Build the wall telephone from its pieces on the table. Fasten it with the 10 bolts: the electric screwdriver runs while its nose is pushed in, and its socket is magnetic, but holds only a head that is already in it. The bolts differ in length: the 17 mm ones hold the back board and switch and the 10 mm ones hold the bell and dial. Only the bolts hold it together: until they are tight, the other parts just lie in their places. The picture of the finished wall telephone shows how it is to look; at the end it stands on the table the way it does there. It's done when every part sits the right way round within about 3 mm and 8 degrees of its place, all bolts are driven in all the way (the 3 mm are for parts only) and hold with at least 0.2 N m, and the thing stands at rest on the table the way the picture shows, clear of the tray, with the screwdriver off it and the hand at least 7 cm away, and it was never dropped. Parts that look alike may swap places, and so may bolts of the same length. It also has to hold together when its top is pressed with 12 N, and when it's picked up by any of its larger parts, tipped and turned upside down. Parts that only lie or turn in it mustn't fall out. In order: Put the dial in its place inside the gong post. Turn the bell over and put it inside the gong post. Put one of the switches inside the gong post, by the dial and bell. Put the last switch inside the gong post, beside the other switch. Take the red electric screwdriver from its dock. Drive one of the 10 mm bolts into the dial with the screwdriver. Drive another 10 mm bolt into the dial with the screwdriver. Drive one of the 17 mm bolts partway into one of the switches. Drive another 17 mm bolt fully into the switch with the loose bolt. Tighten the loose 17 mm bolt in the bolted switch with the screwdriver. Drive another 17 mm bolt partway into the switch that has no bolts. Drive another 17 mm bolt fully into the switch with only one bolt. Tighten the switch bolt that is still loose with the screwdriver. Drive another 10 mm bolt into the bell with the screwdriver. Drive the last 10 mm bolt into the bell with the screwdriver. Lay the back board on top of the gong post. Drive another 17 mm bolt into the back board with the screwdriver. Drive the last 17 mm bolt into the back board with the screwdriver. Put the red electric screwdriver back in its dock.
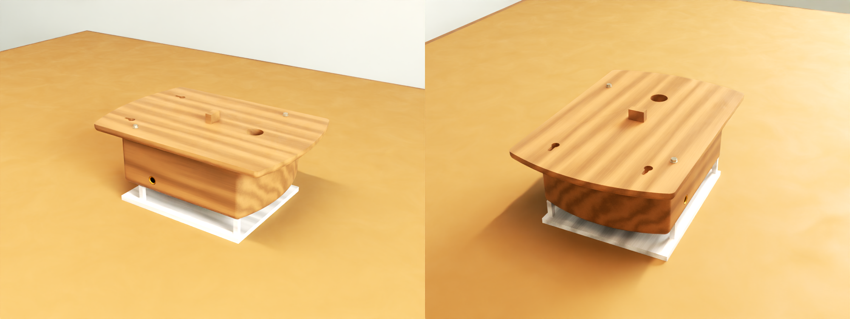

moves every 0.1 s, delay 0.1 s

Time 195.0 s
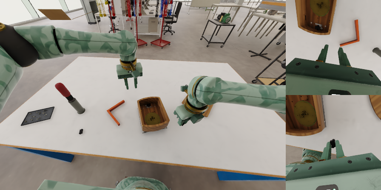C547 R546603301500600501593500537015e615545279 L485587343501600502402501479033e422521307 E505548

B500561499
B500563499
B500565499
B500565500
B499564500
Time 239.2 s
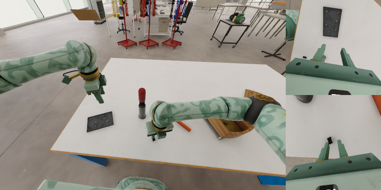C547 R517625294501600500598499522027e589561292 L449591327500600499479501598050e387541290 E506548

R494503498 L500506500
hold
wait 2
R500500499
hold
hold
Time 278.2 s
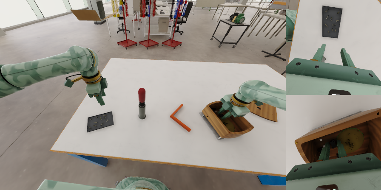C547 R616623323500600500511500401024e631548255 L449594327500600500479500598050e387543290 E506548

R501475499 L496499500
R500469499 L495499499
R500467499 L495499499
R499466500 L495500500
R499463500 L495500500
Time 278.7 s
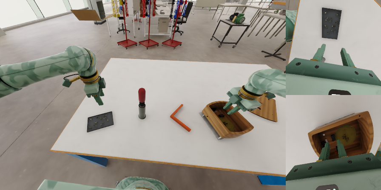C547 R616607323500600500511500401024e633542253 L447594328500600500479500598050e386543289 E506548

R500457499 L494500500
R500452499 L493499500
R499450500 L492499500
R498450501 L492500500
R497452501500499500500 L492500500
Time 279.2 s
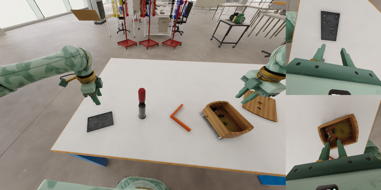C547 R616581323500600500511500401024e633534253 L443594328500600500479500598050e383543287 E506548

R493457501500498500530 L491499500
R485464500499496500500 L492499500
R477472500499494500500 L492500501
R469480501500492500500 L492500501
R461488502500490500500 L493499500
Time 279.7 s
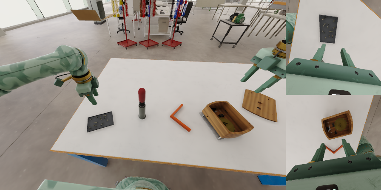C547 R606563323500600500520500402054e630526257 L438594328500600500479500598050e381543284 E506548

R455494502500489500500 L494499500
R451498501499488500500 L494500500
R449499502499487500500 L494500500
R449499502500486501500 L495500500
R449500502500487501500 L495500500
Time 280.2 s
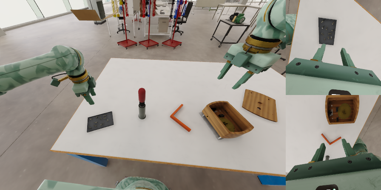C547 R579561324501600500543499410054e622522269 L435594328500600500479500598050e380543282 E506548

R449500501500487501500 L496499500
R449500501500487501500 L496499500
R449500501500487501500 L496499500
R449500502500487500500e470499526 L496500500
R449500503500487500500 L497500500
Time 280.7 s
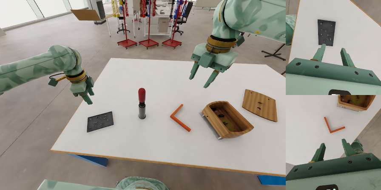C547 R553562325500600499562499422054e611519280 L433593329500600500479500598050e379543281 E506548

R449500503500486501500 L498499500
R449499502501486501500 L498499499
R449498502501487501500e461502520
R448498502501487501500 L499500499
R449500502500487501500 L499500500
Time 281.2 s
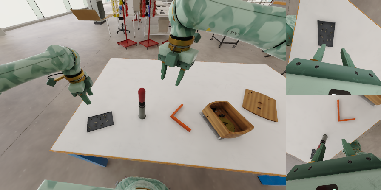C547 R525561326500600499580499440054e590518293 L432593328500600500479500598050e378543280 E506548

R450500502500487500500 L499499500
R453502502501488500500e457507510
R461507502501490501500
R478517502501494501500 L500500500
R492521501 L500500500
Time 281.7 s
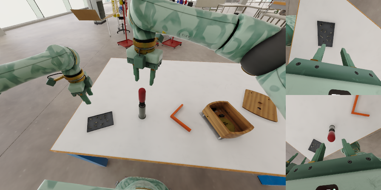C547 R500564327501600499591499459054e567521299 L432593329500600500479500598050e378543280 E506548

R499519500
R500512500 L500499499
R500505500
hold
hold
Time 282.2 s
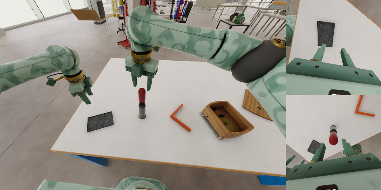C547 R499571327500600500591500459054e565526300 L432593329500600500479500598050e378543280 E506548

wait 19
R500500499
R500509499
R501521500
R501528500
R501530499e502525501
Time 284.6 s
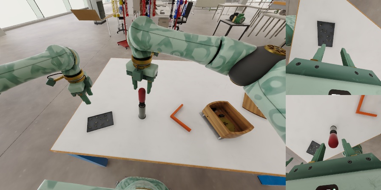C547 R499579327500600500591500459054e566531300 L432593329500600500479500598050e378543280 E506548

R500530499
R500528499
R500524499
R500518500
R500511500
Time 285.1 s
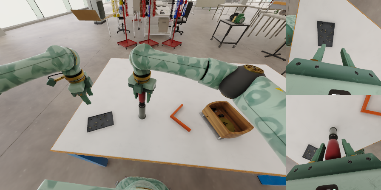C547 R500593327500600500591500459054e566541301 L432594329500600500479500598050e378543280 E506548

R500504499
R500501499
hold
hold
R500499499500500500460
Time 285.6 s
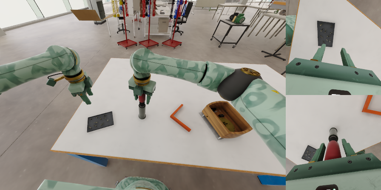C547 R499595327500600500591500459054e566543300 L432594329500600500479500598050e378543280 E506548

R500499499500500500460
R500499500500500500460
R501500499500500500490
R501500499500500500490
R501500499500500500490
hold
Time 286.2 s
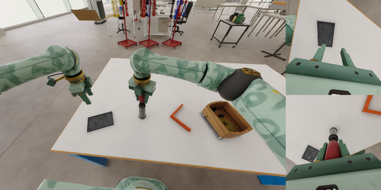C547 R499595327500600500591500459035e567544300 L432594329500600500479500598050e378543280 E506548

hold
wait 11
R501495500
R500485499
R500473499
R500465499
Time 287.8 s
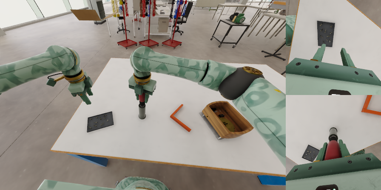C547 R499591327500600500591500459035e566539300 L432594329500600500479500598050e378543280 E506548

R500462500e498477500
R500462500
R499463499
R499462499
R501466500500497500500
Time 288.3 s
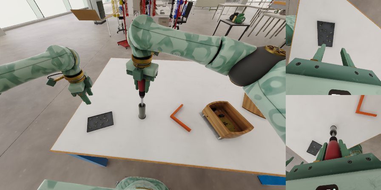C547 R499573327500600500591500459035e566528300 L432594329500600500479500598050e378543280 E506548

R505473499500493500500
R511482500500486500500
R517490500500476500500e513507500
R522496499500469500500
R524498499500467500500
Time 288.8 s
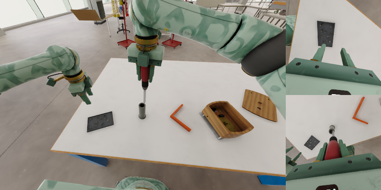C547 R504561328500600500598500481035e569522299 L432594329500600500479500598050e378543280 E506548

R523498499500466499500
R523499499500466499500
R523499499500466500500e519505496
R524498499500466500500e520500495
R523497499500468499500e519498495
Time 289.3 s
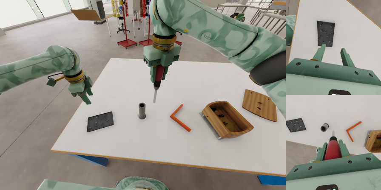C547 R517561328500600500590500544035e579528298 L432594329500600500479500598050e378543280 E506548

R520498500500470499500e516497495
R515498500499476500500e513496495
R510498499500485500500
R505499499500493499500
hold
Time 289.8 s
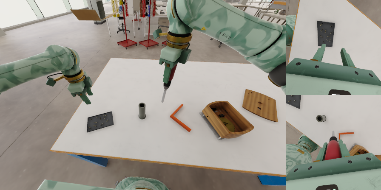C547 R526560328500600500557500582035e587527296 L432593329500600500479500598050e378543280 E506548

R500498500500500500500
hold
hold
R500499499
hold
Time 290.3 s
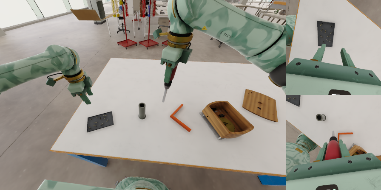C547 R526560328500600500557500582035e587527295 L432593329500600500479500598050e378543280 E506548

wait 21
B495503501
B484509502
B474514502
B469518503
B471517503
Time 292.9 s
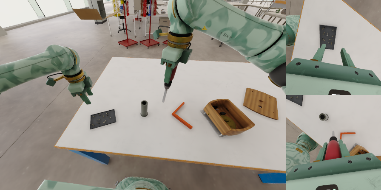C547 R526560328500600499557500582035e587527295 L432593328500600499479501598050e378543279 E505548

B479512502
B490505501
hold
hold
hold
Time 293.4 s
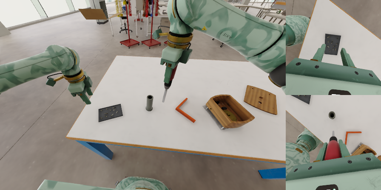C547 R526560328500600500557500582035e587527295 L432593329500600500479500598050e378543280 E506548

hold
hold
hold
hold
hold
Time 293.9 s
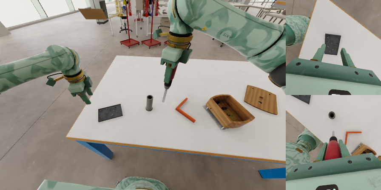C547 R526560328500600500557500582035e587527295 L432593329500600500479500598050e378543280 E506548

hold
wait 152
L501501499500503500460
L505507500500515500460
L510513500500527500474
L512516500500533500500
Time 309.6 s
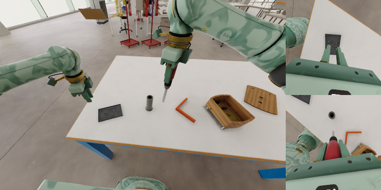C547 R526560328500600500557500582035e587527296 L433595329500600500489500599009e379544281 E506548

L512517499501534500500
L512517499501534500500
L512516500500534500500
L513516501500534500500
L513516501500534500500
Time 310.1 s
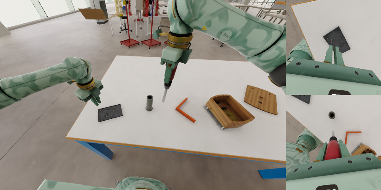C547 R526560328500600500557500582035e587527296 L439604329500600499551501586008e383551284 E506548

L512516500501534500500
L512516500501534500500
L513516500500534500500
L512516500500534500500
L512516500501534499500
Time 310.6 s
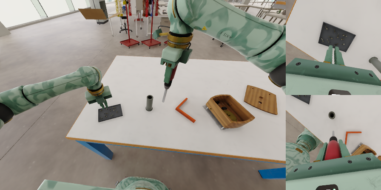C547 R526560328500600500557500582035e587527295 L447614330499600499593501537008e388560287 E506548

L513516499501534499500
L512516499500534500500
L512516500500534500500
L511514500501531500500
L509511500501525500500
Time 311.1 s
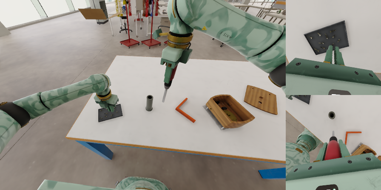C547 R526560328500600500557500582035e587527295 L453623330500600499596500472008e394568288 E506548

L506507500500516500500
L503503500500508500500
L501501500
hold
hold
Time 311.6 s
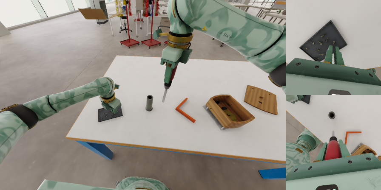C547 R526560328500600500557500582035e587527295 L456627330499600500585501448008e397571289 E506548

hold
hold
hold
hold
hold
hold
hold
hold
hold
hold
L500499499500501500500
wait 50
L500501500500502500500
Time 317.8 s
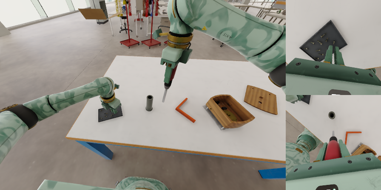C547 R526560328500600500557500582035e587527295 L456627330499600500585500447008e397571289 E506548

L499503500500507500500
L499504500500509500500
L500504501500510500500
L500504501501510500500
L500503501501510500500
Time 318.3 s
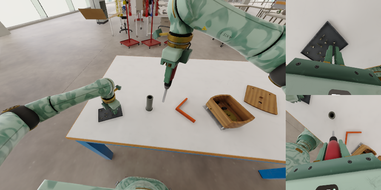C547 R526560328500600500557500582035e587527295 L456629330499600500576500435008e397572288 E506548

L499503501500509500500
L500504500500506500500
L500505500500503500500
L500504500
L500503500
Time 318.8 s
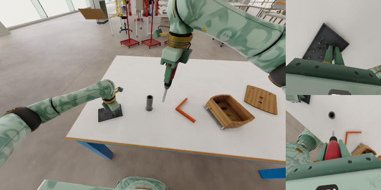C547 R526560328500600500557500582035e587527295 L456632331499600500568500427008e398574288 E506548

L500502499
L500501499
hold
L500500500500500500497
hold
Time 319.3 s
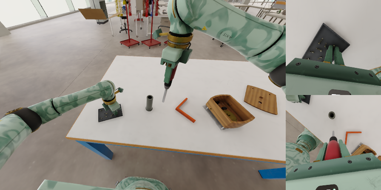C547 R526560328500600500557500582035e587527295 L456632331499600500568501427008e398574288 E506548

L500500499
hold
hold
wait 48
R496498500 L500496499
R488497501 L501486499501500499500
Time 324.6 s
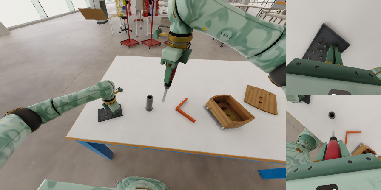C547 R526560328500600500557500582035e587527296 L456632331499600500568501427002e398574288 E506548

R479496503 L505480501506499496500
R470496504 L513481502515497492500
R464495505 L520485502521495487500
R461495505e462498507 L523485503525494483500
R460495505 L525485504527494481500
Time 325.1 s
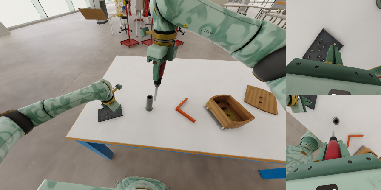C547 R511558330501600499557500582035e571524299 L463623332513596525573508432002e391576281 E506548

R460494506 L526484504528494480500
R461493506501501500500 L526482503528494479500
R464495505 L526481502527495478500e499526466
R471498504 L526480501527496477500
R482502503 L526480500527497477500
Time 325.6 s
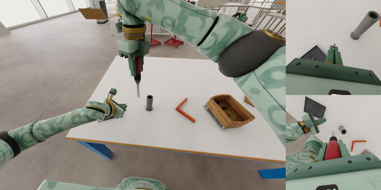C547 R492556333501600499558500582035e552522299 L475615334537566566582510444002e389585268 E506548

R490507501 L523481499525497479500
R496509500 L519483499522498481500
R499508500 L515487498517499486500
R501505500 L509494498510499492500
L504498499505500496500
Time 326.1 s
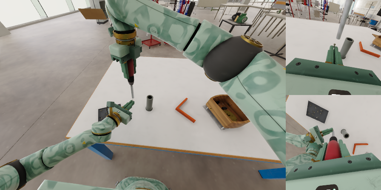C547 R487560334501600500558500582035e546525298 L487606334549517586587501450002e397600251 E506548

R500499499
R500499499 L500499499
hold
hold
hold
